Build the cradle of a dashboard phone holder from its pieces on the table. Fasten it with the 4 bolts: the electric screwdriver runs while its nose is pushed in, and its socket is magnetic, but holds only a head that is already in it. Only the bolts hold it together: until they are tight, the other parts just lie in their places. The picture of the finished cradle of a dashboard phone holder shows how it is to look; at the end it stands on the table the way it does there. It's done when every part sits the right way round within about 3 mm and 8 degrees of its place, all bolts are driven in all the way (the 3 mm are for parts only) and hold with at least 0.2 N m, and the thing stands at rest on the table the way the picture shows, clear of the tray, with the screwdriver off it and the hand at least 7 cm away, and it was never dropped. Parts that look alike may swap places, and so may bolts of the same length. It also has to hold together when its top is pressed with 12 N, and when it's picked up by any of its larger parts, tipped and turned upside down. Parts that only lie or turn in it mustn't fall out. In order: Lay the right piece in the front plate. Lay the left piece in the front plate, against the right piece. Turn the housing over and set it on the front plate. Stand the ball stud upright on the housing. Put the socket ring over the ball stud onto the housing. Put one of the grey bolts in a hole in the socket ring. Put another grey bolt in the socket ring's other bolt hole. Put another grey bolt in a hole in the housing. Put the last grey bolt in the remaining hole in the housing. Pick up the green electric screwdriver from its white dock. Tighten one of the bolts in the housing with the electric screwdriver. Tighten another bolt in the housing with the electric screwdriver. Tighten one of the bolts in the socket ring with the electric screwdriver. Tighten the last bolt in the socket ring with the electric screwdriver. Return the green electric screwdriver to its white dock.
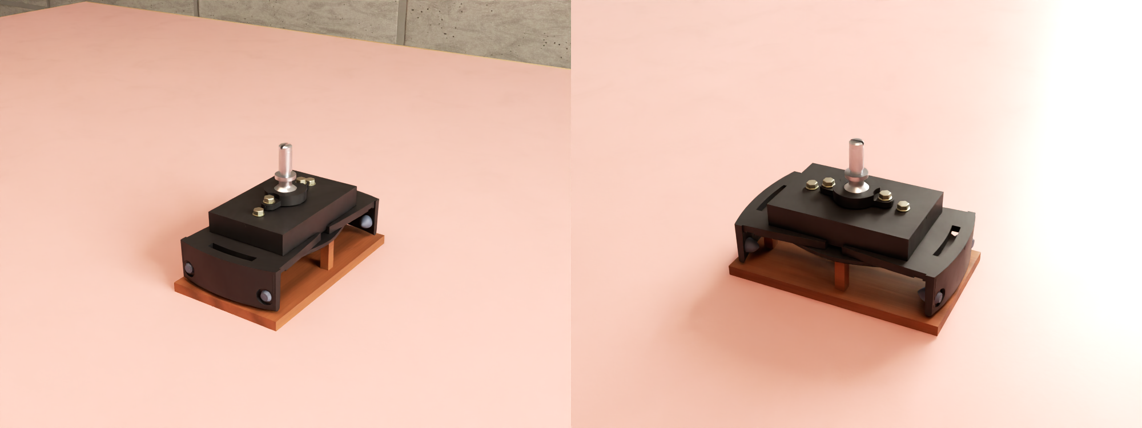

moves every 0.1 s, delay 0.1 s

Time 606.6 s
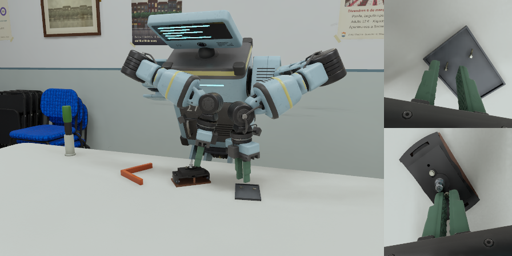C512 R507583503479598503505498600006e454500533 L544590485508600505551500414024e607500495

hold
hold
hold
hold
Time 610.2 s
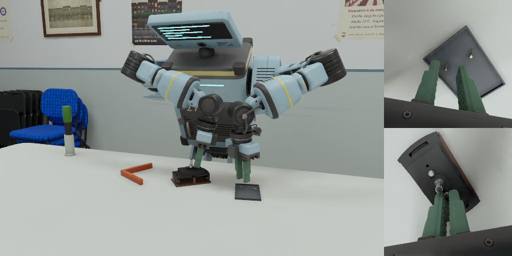C512 R507584503479598503505498600006e454501532 L544590485508600505551500414024e607500495

R500500500
hold
hold
hold
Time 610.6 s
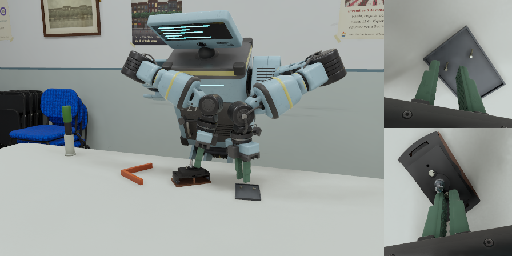C512 R507584503479598503505498600006e454501532 L544590485508600505551500414024e607501495

hold
hold
hold
R500500500500500500506
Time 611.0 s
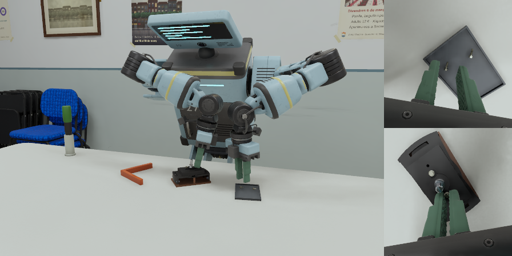C512 R507584503479598503505498600006e454501532 L544590485508600505551500414024e607500495

hold
hold
hold
hold
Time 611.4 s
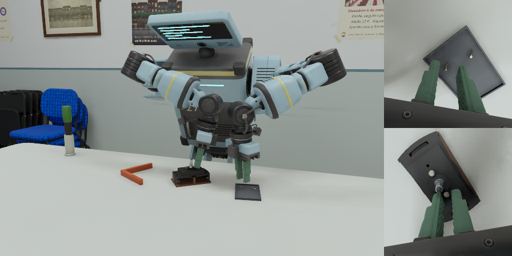C512 R507584503479598503505498600012e454501532 L544590485508600505551500414024e607500495

hold
hold
hold
hold
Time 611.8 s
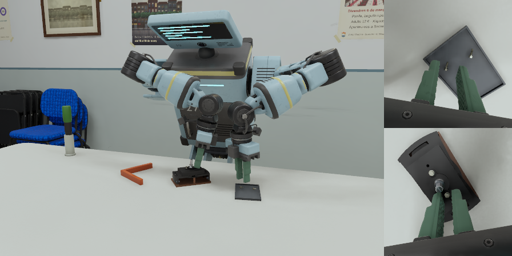C512 R507584503479598503505498600012e454501532 L544590485508600505551500414024e607500495

hold
hold
hold
hold
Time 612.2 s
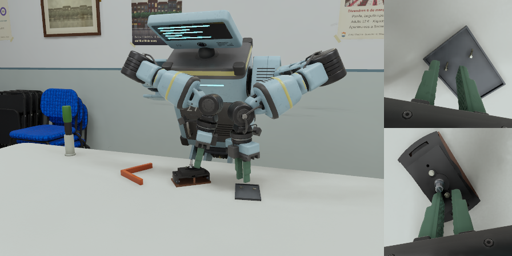C512 R507584503479598503505498600012e454501532 L544590485508600505551500414024e607500495

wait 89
L500501500499501501496
L501505501498502503500
L502508501497503505496
L502511501497504505500
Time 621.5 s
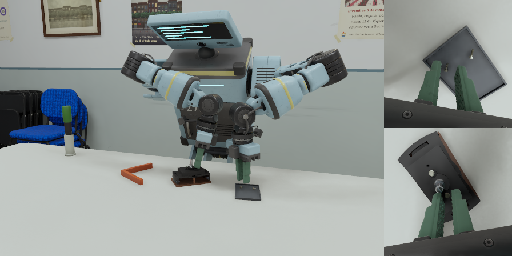C512 R507584503479598503505498600012e454501532 L544592485504600502548500413017e610501495

L502511501498504504496
L501508501
L500505500500500501497
hold
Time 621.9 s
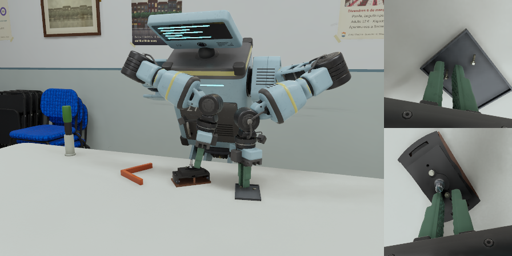C512 R507584503479598503505498600012e454501532 L544595486500600500545500411009e612503496

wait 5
L500501499
L500502499
L500503500
L500503500
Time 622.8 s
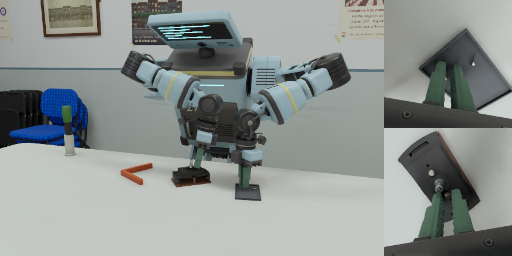C512 R507584503479598503505498600012e454501532 L544596485500600500546501411009e611504496

L500502500
L500500500
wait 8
L500500500499500500497
hold
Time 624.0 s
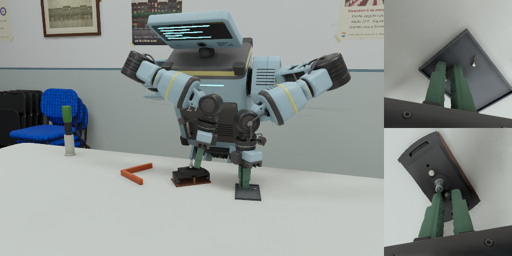C512 R507584503479598503505498600012e454501532 L544596485500600500546500411009e611504496

L500500500500500500497
hold
hold
L500500500500500500505
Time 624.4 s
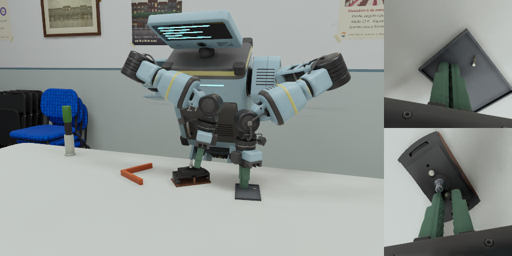C512 R507584503479598503505498600012e454501532 L544596485500600500545500411002e611504496

hold
hold
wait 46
R500499500 L500499500
R500496500 L500496500
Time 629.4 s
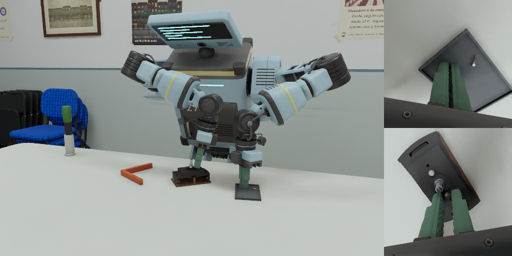C512 R507584503479598503505498600012e454501532 L544596485500600500545500411002e611504496

R500491500 L500491501
R501484500500499500500 L500484501
R503477499499495499500 L500479502502504500500
R505474498497488498500 L501476505504509501500
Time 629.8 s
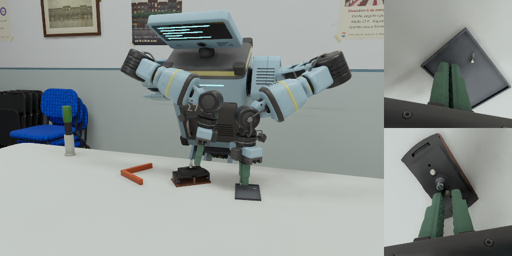C512 R507579503479598503504498600012e453497533 L544591485500600500545500411002e613500497

R507475496496480496503 L501476509507516504500
R511478496494472495500 L501476515510524506500
R513479495491466496496 L501476519511529509500
R513479495490463497500 L503476522512532511500e520507509
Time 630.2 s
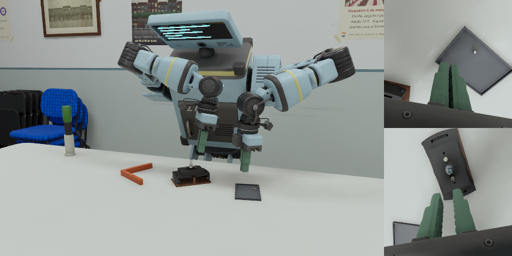C512 R511568501486598489469507595014e449491536 L545580491495599513516513402002e619498500

R513479495489462499500e489487507 L504477521512534513500
R514479494487462501500 L501479517512534515500
R515479495485463502500 L497481508511533517500
R515483496485465504500 L494486496510532519500
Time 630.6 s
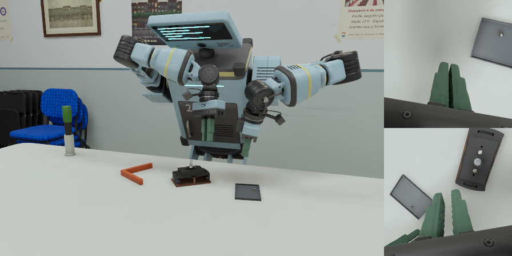C512 R517559499500594466422521559011e445486539 L546570499486593535463528411002e625502502

R517485496484466506503e500488505 L491489486509530521500
R520490496483466508500 L490493480508528522500
R522494496481467510500 L490496478507526523500
R524499496481469510496 L489497479505523522500
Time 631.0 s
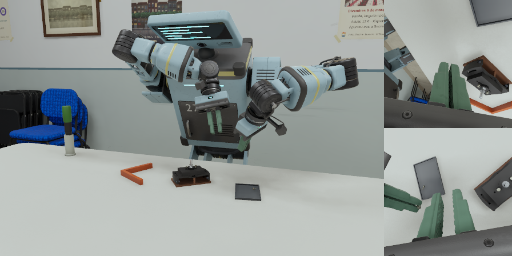C512 R526553497515582445402518499014e446482540 L541565491477579557418516445002e619508498

R523503496482474510500e515497498 L491497483504519518500
R519507494486481508500 L494498489503512512500e487512494
R515509492490487506500 L496499493501506507500
R509511489495493503500 L498500497500503503500
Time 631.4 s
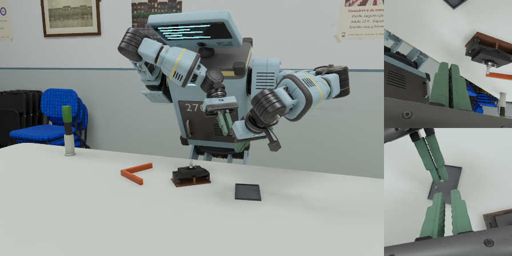C512 R534555494524572435405502468010e453482538 L538564485475571566407501463002e613513495

R505511489
R502508492
R501504496
hold
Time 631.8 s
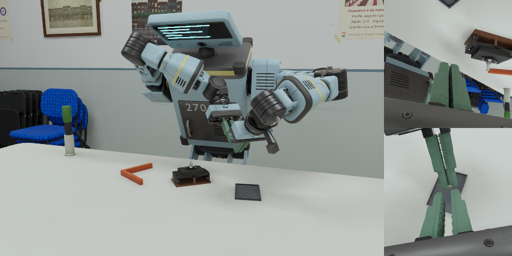C512 R536559490525571434407500464010e454485537 L538564485475571566406500465002e612513495

hold
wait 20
R500501500
R500503499
R501505497
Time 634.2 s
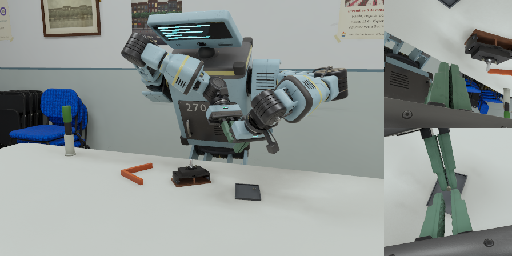C512 R536559490525571434407500464010e454486537 L538564485475571566406500465002e612513495

R501505497
R500504497
R500503496
R501503496
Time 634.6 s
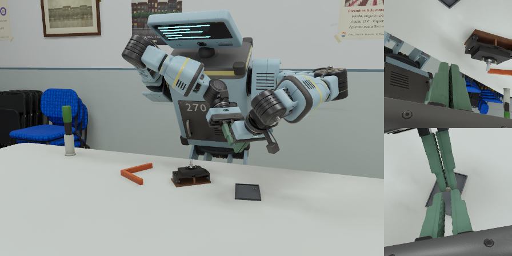C512 R536561489525571434407500464010e455487536 L538564485475571566406500465002e612513495

R501504497
R501503498
R501503498
R501502498e503500500
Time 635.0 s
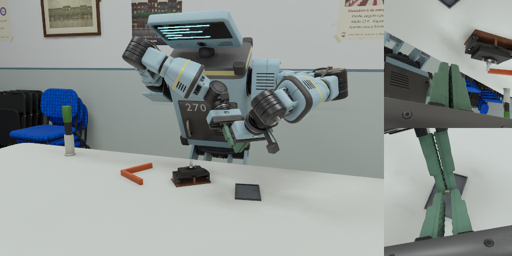C512 R537563488525571434407500464010e456489535 L538564485475571566406500465002e612513495

R501502498
R500501498
R500500500 L500500500
hold
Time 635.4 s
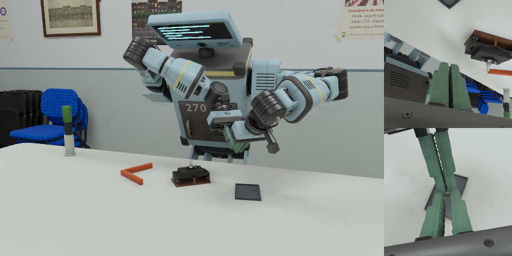C512 R537563487525571434407500464010e456489535 L538565485475571566406500465002e612514495

R500500500
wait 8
R500500500500500500497
hold
hold
R500500500500500500497
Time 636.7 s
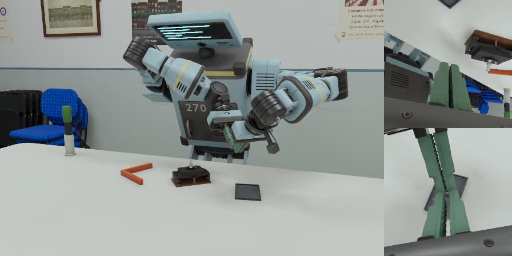C512 R537563487525571434407500464007e456489535 L538565485475571566406500465002e612514495

hold
hold
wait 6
L500500500500500500515
L500500500500500500510
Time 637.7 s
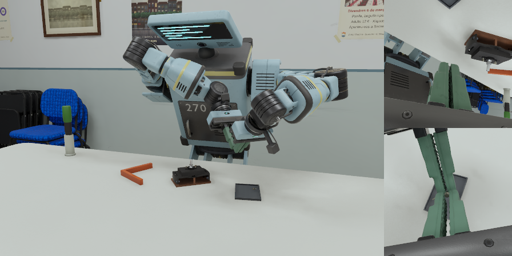C512 R537563487525571434407500464006e456489535 L538565485475571566406500465005e612514495

hold
hold
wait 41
R500499501 L501498498
R499498501 L502495495
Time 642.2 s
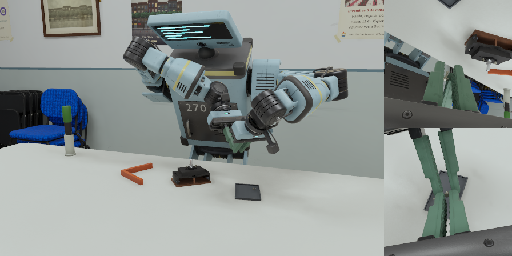C512 R537563487525571434407500464006e456489535 L538565485475571566406500465012e612514495

R498495503500501499500 L503489491500499499500
R497492506502503498500 L505483488499499498500
R494485507506508496500 L507476488496496495500
R492478508510514494500 L508470490493493490512
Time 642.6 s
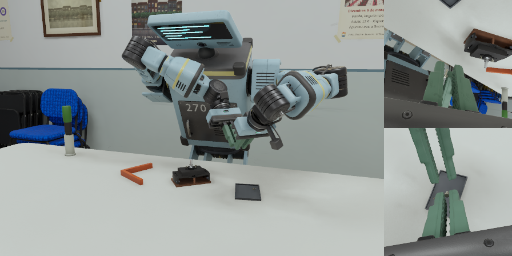C512 R536560489524572435405503468006e454486536 L540559481476572565407502463012e612509495

R488472507514522491500e492485507 L509468495489488484500
R484470507518528489500 L509469499485483478500
R479474509519532489500 L511480503484479475500
R474483512519534490500e490492506 L513495507486477475500
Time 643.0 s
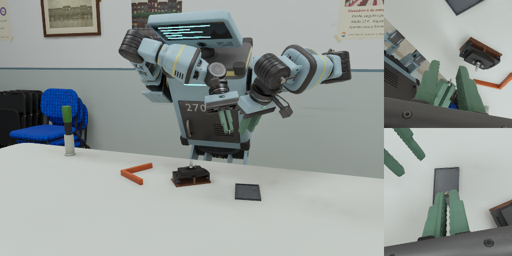C512 R529547493512584448403522513006e449481539 L545545479488590541423518438024e615495499

R472494513518535492500 L513513508489475475500
R471505514517536494500 L511528506491474475500e492493499
R473517512515538496500 L508538504491473475500
R479528509514538498500 L505543502490472476500
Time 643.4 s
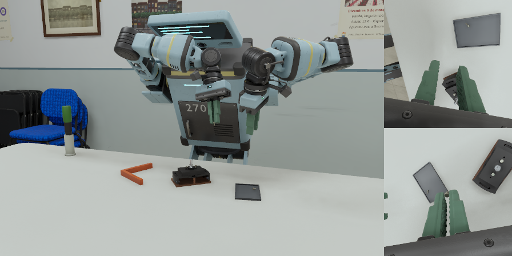C512 R518547499500594466424522561006e446481540 L549553482508596527457528414024e613491499

R485534507512538500500 L505545500488471477500e475504489
R489538506511539502500 L505545499486471479500e477517487
R492539506509537503500 L505543499486474482500e482525488
R494538506507532504500e517519491 L506538499487478485500e485525490
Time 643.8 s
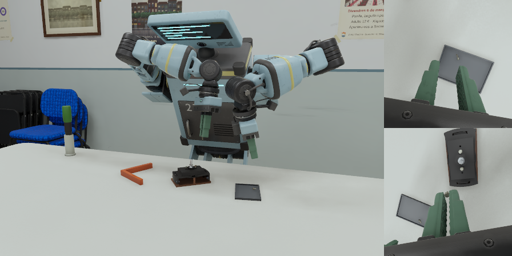C512 R511562502485598488473508596006e451489536 L551573482531594518507516402024e603497494

R496534505505524504500 L505532499490483490500
R497531502503515502500 L502527499493490494500
R497526501501508501500 L501520500496495497500
R497519501 L499512500499498499500
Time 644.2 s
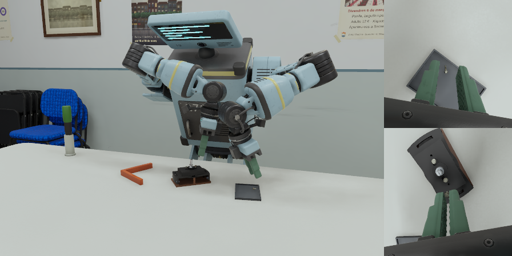C512 R510577503479598500504501600006e456496533 L553587482540591513529501404024e598503492

R499513501500500500500 L499505500
R500507501
R500503500
hold
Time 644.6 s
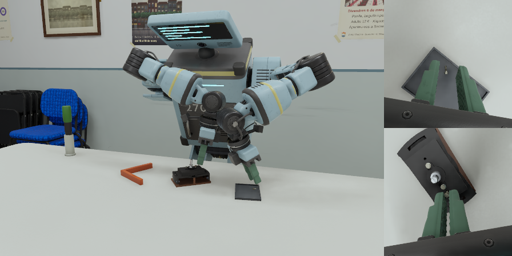C512 R509582504479598500505501600006e456498533 L553589482541590513530500405024e597504492

hold
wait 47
R500501500
R501504500499500499500
R500505500
